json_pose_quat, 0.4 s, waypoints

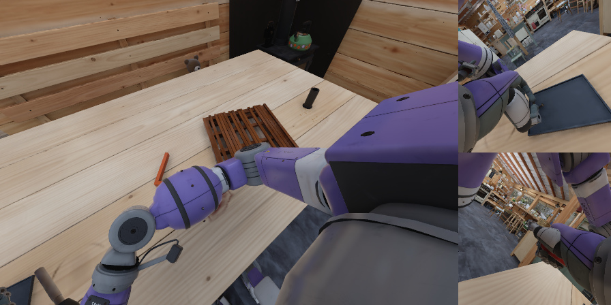R 174 200 91, -35 47 -81, -53 61 59, 0, tips 67 94 80, 21 33 68, 5 33 68, -11 32 65. L 399 385 19, -8 0 -100, 99 9 -8, 1, tips 17 -35 106, 18 -58 108, 6 -43 74, -10 -41 66. Base. Head -38 54. Camera 159 -45 491, 47 -37 -81, -62 -79 0
{"right": {"position": [0.174, 0.200, 0.091], "rotation": [0.090, 0.329, -0.892, -0.296], "gripper": 0.000, "thumb": [0.067, 0.094, 0.080], "index": [0.021, 0.033, 0.068], "middle": [0.005, 0.033, 0.068], "ring": [-0.011, 0.032, 0.065]}, "left": {"position": [0.399, 0.385, 0.019], "rotation": [0.028, -0.674, -0.737, 0.026], "gripper": 0.001, "thumb": [0.017, -0.035, 0.106], "index": [0.018, -0.058, 0.108], "middle": [0.006, -0.043, 0.074], "ring": [-0.010, -0.041, 0.066]}, "base": [0.000, 0.000, 0.000], "head": [-0.664, 0.936]}

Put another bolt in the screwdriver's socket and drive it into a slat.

{"right": {"position": [0.174, 0.200, 0.092], "rotation": [0.087, 0.330, -0.893, -0.294], "thumb": [0.064, 0.096, 0.079], "index": [0.021, 0.033, 0.064], "middle": [0.005, 0.036, 0.060], "ring": [-0.012, 0.036, 0.058]}, "left": {"position": [0.398, 0.386, 0.000], "rotation": [0.028, -0.675, -0.737, 0.024], "index": [0.018, -0.059, 0.108]}}
